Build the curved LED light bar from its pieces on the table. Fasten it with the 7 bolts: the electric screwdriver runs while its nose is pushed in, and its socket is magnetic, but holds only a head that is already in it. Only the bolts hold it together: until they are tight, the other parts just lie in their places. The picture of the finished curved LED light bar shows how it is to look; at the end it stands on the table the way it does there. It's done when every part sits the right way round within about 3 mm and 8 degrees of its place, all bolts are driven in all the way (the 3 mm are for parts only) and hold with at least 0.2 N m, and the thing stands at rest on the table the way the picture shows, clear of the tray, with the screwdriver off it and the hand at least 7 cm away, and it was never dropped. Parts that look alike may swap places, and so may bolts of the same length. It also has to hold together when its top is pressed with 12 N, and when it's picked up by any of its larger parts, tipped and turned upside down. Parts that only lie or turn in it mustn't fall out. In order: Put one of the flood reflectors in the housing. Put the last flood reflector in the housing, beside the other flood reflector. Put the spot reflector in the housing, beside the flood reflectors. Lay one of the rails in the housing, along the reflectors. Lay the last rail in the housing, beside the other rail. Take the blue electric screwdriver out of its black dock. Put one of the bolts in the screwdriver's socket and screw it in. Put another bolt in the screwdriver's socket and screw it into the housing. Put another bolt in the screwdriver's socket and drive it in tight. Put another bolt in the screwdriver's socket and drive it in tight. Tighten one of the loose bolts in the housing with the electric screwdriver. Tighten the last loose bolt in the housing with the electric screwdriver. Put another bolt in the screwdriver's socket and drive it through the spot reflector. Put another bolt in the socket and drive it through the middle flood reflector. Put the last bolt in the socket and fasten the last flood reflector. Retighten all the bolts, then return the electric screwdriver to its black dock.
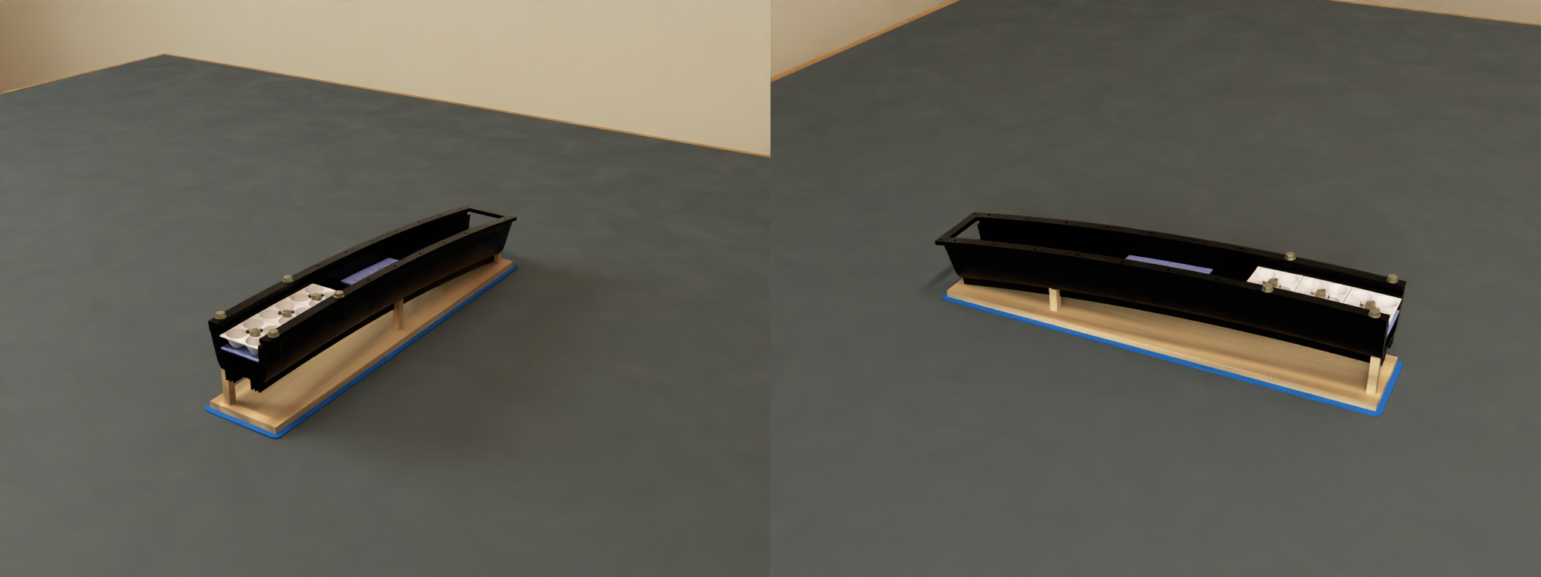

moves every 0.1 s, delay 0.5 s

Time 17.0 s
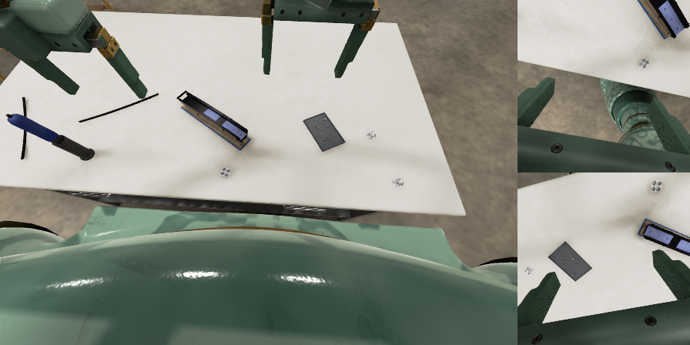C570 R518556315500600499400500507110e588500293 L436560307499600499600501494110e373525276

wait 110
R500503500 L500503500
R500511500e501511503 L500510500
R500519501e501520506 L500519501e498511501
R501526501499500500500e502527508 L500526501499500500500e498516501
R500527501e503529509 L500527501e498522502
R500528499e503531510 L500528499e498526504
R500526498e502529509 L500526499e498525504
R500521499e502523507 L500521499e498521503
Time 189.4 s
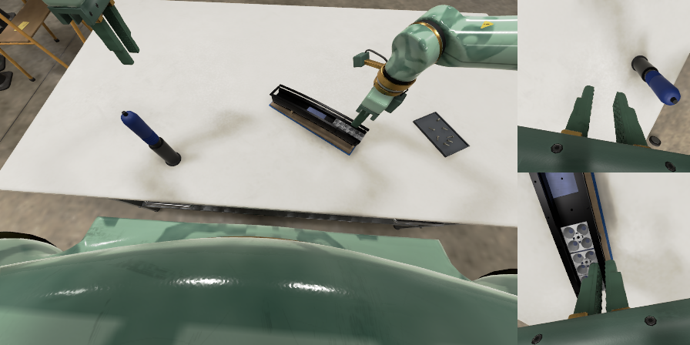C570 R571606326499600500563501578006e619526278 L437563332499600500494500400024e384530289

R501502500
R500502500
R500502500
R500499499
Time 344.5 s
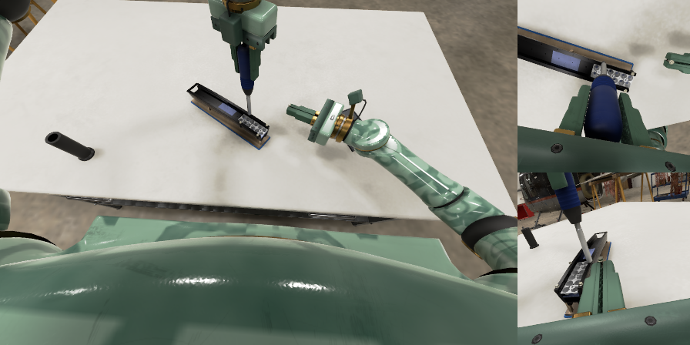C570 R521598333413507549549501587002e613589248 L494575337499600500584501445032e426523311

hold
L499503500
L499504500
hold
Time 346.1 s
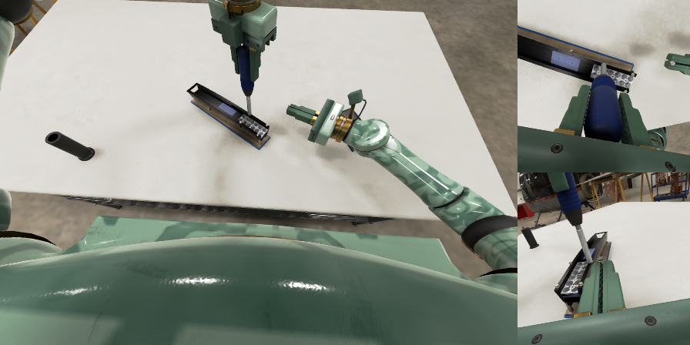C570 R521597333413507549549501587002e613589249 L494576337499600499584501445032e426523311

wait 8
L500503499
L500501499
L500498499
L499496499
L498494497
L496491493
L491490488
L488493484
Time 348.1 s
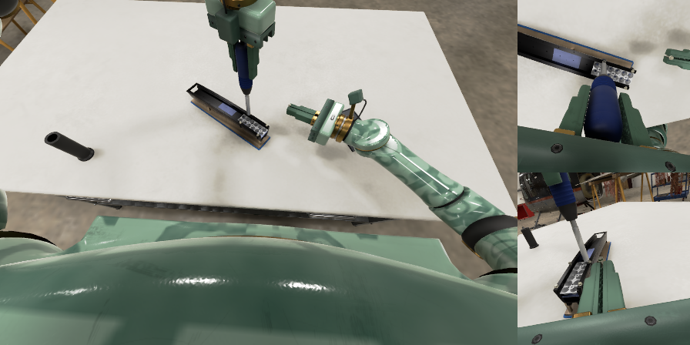C570 R521597333413507549549501587002e613589248 L491573334499600500584501445032e423521310

L500499499
hold
hold
hold
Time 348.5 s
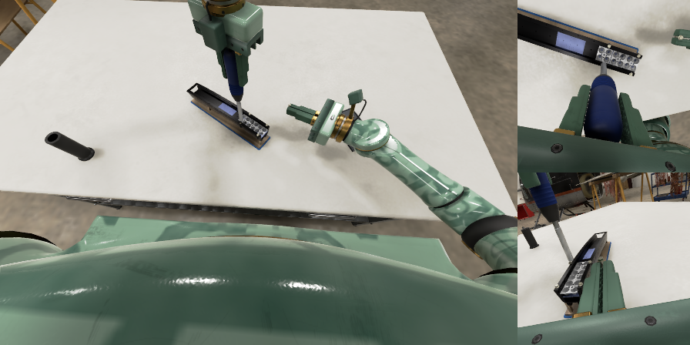C570 R521597333413507549549501587002e613589248 L487573329499600500584501445032e417519308

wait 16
L500499500
L500500500
hold
L499501499
L499502499
L500503499e500506501
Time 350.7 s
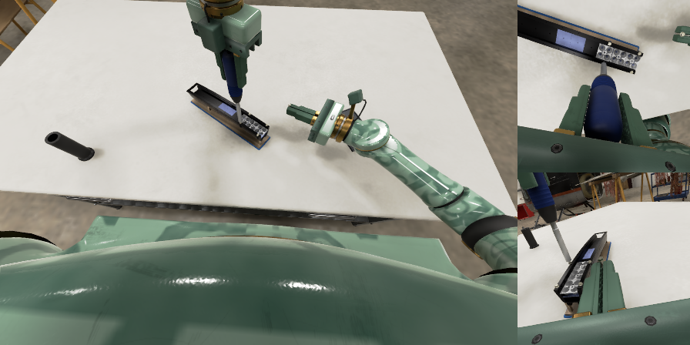C570 R521598333413507549549501587002e613589248 L487573329499600500584501445032e417519308

L500502500
L500504500
L500505500
hold
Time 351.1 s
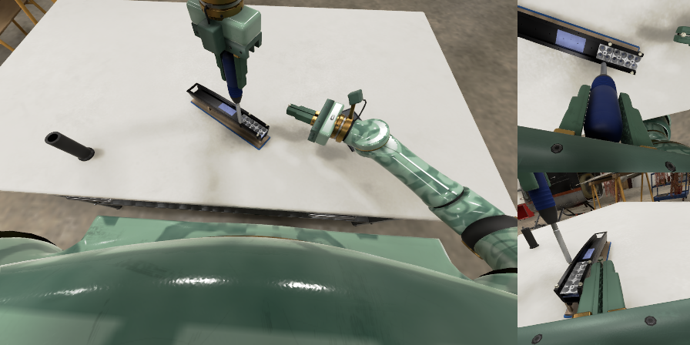C570 R521598333413507549549501587002e613589248 L487574329499600500584500445032e417520308

L500504499
hold
L499503500
L499503500
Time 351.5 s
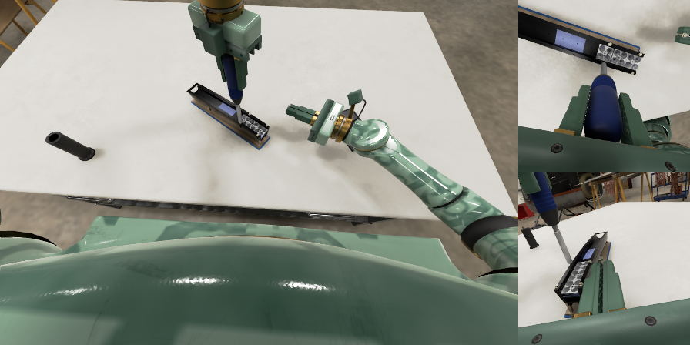C570 R521598333413507549549501587002e612589248 L487575329499600499584501445032e417522308

hold
hold
hold
L499503500
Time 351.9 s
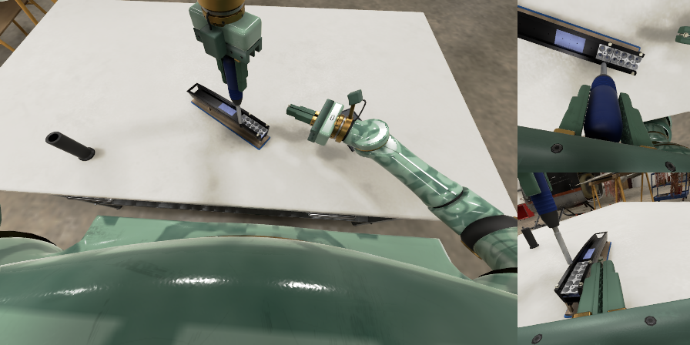C570 R521598333413507549549501587002e612589248 L487575329499600499584501445032e417522308

hold
L500503500
L500504500
hold
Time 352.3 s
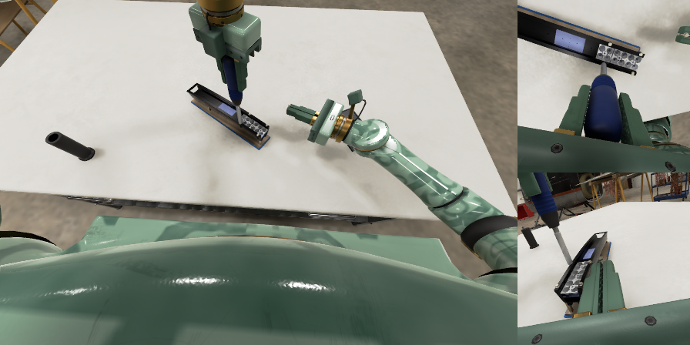C570 R521598333413507549549501587002e612589248 L487575329499600500584500445032e417522308

hold
hold
hold
hold
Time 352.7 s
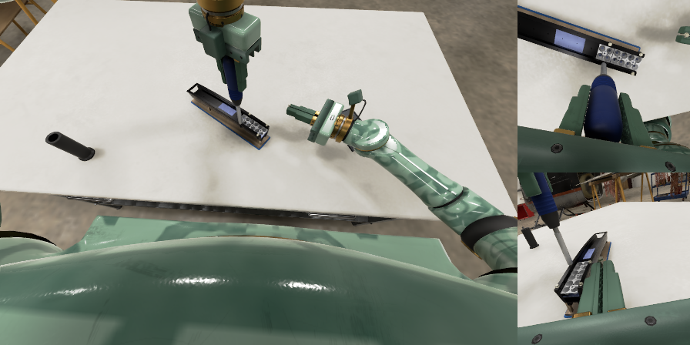C570 R521598333413507549549501587002e612589248 L487576329499600499584501445032e417522309

L499504500
L500504499
hold
hold
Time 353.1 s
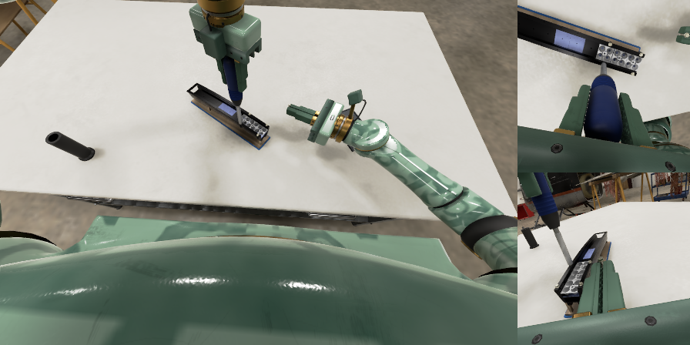C570 R521598333413507549549501587002e612589248 L487576329499600499584500445032e417522309

L499504500
hold
hold
L500504499
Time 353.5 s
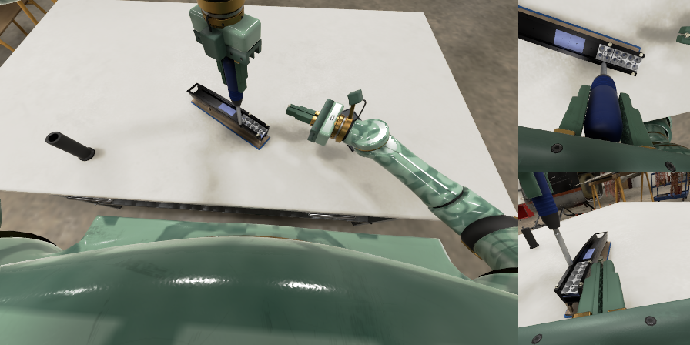C570 R521598333413507549549501587002e612589248 L487576329499600500584501445032e417522309

hold
hold
hold
hold
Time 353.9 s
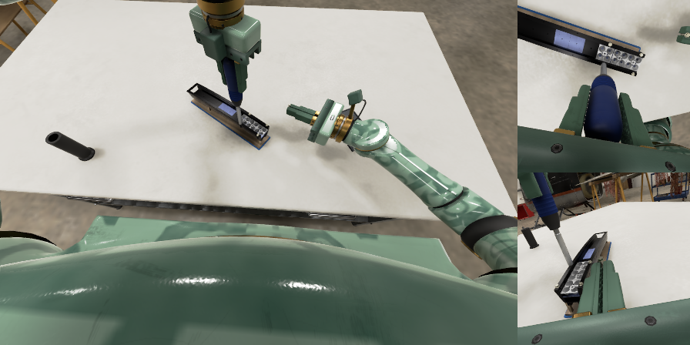C570 R521598333413507549549501587002e612589248 L487576329499600500584500445032e417523309

hold
hold
hold
hold
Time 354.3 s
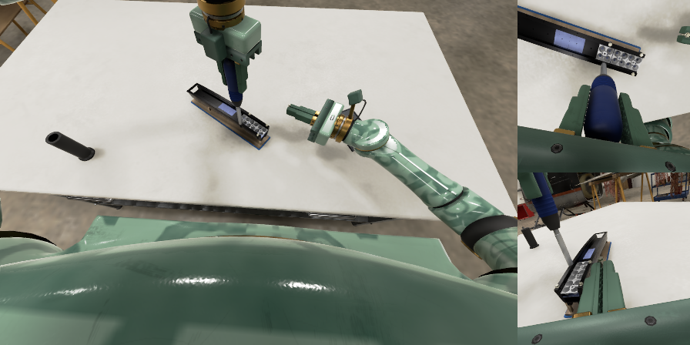C570 R521598333413507549549501587002e612589248 L487576329499600500584501445032e417523309

hold
hold
hold
hold
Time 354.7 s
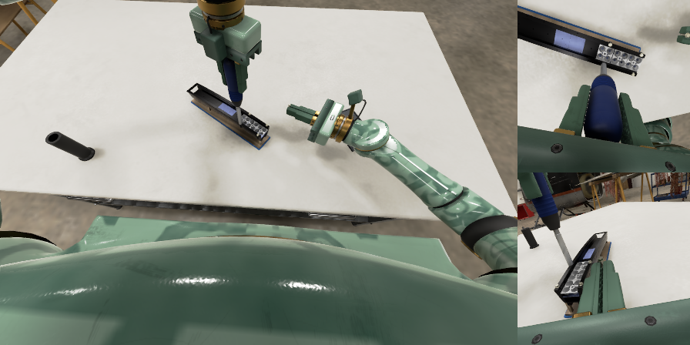C570 R521598333413507549549501587002e612589248 L487576329499600500584501445032e417523309

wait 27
L500503500
L500502500
L500500499
L500498499
L500494499
L501489499
